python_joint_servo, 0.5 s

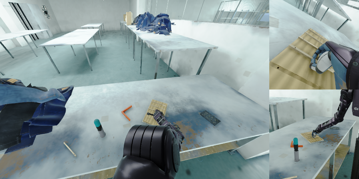R joints -26 31 42 48 6 -22 71, 74 -661 15, 17 -13 -98, -14 -98 10, 0, tips 15 31 90, 16 43 91, 6 37 56, -8 35 49, -18 34 45. Torso joints 816. Base. Head -70 39. Camera 77 -84 788, 26 -73 -63, -94 -33 0
arm.servo_j([-0.460, 0.544, 0.737, 0.845, 0.112, -0.377, 1.234])
arm.gripper.move(0.000)
arm.move_thumb(0.015, 0.031, 0.090)
arm.move_index(0.016, 0.043, 0.091)
arm.move_middle(0.006, 0.037, 0.056)
arm.move_ring(-0.008, 0.035, 0.049)
arm.move_little(-0.018, 0.034, 0.045)
torso.move(0.816)
base.move(0.000, 0.000, 0.000)
head.move(-1.230, 0.682)

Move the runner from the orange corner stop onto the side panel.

arm.servo_j([-0.461, 0.539, 0.744, 0.852, 0.109, -0.381, 1.229])
arm.gripper.move(0.005)
arm.move_thumb(0.015, 0.026, 0.090)
arm.move_index(0.015, 0.050, 0.091)
arm.move_middle(0.006, 0.037, 0.058)
arm.move_ring(-0.008, 0.035, 0.050)
arm.move_little(-0.018, 0.034, 0.046)
head.move(-1.228, 0.682)
